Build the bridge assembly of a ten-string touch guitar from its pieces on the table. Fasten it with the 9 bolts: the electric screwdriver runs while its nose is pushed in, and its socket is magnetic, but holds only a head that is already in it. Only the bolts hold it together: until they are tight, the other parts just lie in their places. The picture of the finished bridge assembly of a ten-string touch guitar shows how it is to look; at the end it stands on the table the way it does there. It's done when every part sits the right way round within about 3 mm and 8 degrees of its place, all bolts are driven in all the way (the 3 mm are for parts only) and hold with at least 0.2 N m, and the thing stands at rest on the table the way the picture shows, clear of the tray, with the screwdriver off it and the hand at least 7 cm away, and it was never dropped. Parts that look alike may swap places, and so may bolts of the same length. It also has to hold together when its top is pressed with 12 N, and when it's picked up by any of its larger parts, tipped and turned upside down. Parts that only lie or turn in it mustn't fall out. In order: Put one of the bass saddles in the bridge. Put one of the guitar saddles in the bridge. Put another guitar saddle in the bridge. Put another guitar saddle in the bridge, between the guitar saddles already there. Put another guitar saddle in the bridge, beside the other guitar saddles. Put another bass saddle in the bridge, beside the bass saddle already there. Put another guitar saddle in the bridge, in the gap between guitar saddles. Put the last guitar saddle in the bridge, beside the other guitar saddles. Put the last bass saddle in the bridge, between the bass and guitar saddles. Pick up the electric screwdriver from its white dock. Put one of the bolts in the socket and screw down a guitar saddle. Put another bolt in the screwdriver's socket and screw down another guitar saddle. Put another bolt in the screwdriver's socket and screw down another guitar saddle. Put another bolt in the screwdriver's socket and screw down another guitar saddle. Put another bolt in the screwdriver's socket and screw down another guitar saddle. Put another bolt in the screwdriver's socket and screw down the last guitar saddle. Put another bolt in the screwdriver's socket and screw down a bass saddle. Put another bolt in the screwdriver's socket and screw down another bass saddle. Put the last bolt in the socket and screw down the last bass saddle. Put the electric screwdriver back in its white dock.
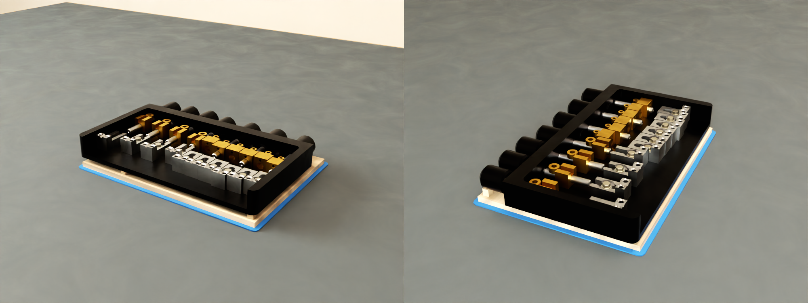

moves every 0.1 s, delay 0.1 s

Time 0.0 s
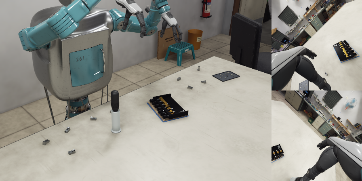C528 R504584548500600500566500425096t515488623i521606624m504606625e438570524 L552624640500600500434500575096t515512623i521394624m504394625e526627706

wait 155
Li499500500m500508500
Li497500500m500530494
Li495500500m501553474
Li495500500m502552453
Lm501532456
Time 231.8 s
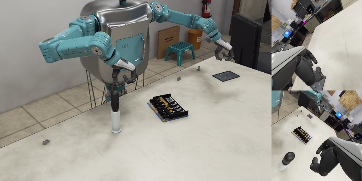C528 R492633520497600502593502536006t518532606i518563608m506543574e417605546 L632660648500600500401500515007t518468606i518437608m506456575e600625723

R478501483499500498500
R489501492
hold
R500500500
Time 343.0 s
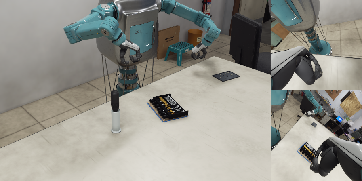C528 R500633574500600500593500537007t518531607i518563608m506544574e431606609 L610682702526594521596476488000t518462605i519444608m506455563e620630756

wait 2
B500499500
B501493500
L500500500 B503483500
B505471499
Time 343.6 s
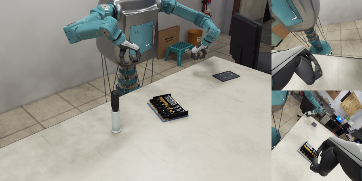C528 R499633573500600499593500537007t518531607i518563608m506544574e430606608 L609682701526594521596476488000t518462605i519444608m506455563e619630755

B507460498
B509451498
B510445499
B511440499
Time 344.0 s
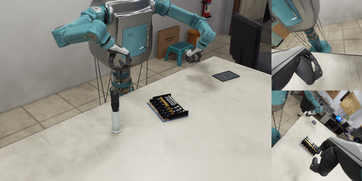C528 R487633558500600499593500537007t518531607i518563608m506544574e419606595 L597682685526594521596476488000t518462605i519444608m506455563e609630741

Li501506496 B512438498
Lt500496499 B512437498
B511439498
B510443499
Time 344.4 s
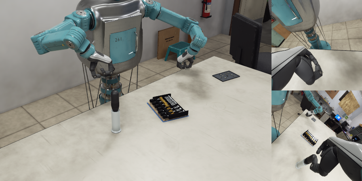C528 R468633535500600500593500536007t518531607i518563608m506544574e402606573 L580682662527594521596476487000t518462606i519444608m506455563e592630718

B509449499
Lt500495498 B508456499
B506465499
B504476499
